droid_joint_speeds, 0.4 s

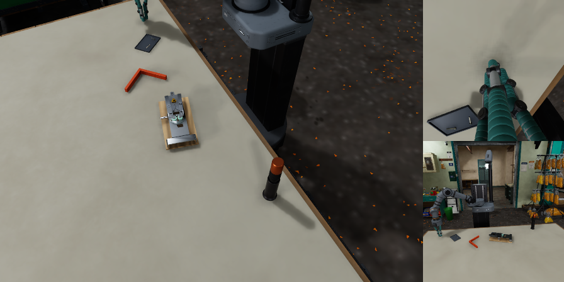R joints 38 22 55 92 -10 38 -39, 392 -450 21, 0 0 -100, -51 -86 0, 11. Torso joints 740. Base. Camera 745 1045 1025, -25 -53 -81, -89 45 -2

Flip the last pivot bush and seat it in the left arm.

[0.07, -0.08, -0.14, 0.01, 0.23, 0.31, -0.33, 0.94, 0.000, 0.000, 0.000, 0.000]
